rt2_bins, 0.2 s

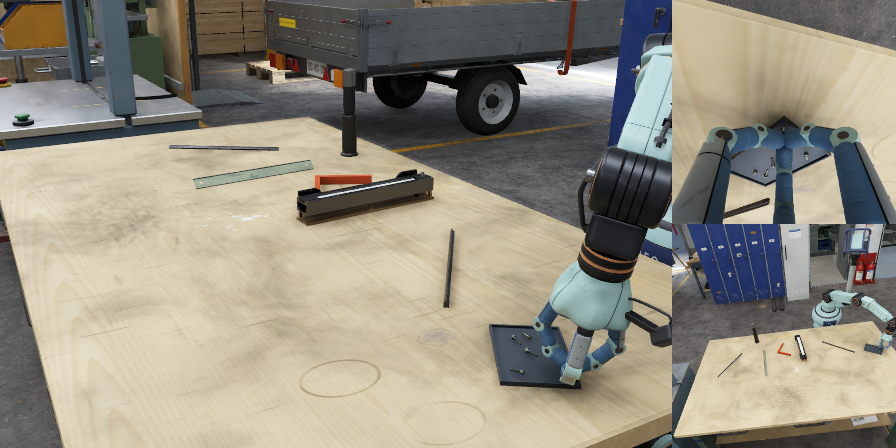R 575 308 15, 4 -19 -98, 95 -31 10, 0, tips 0 -8 131, 7 4 132, -7 4 131. Base. Camera 1174 863 489, -43 -84 -34, -89 46 -1

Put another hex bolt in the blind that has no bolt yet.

0 128 131 128 132 128 129 254 128 128 128 128 128 128 128 128 128 128 128 128
